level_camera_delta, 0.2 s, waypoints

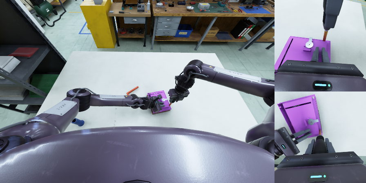R 259 598 270, 3 100 -7, 99 -2 11, 34. L 203 683 272, 75 63 20, 26 0 -97, 10. Base. Head 0 60. Camera 753, 0 87 50, 100 0 0

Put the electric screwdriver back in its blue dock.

R502506500500501502466 L498508500499500503500 B500499500 E500500
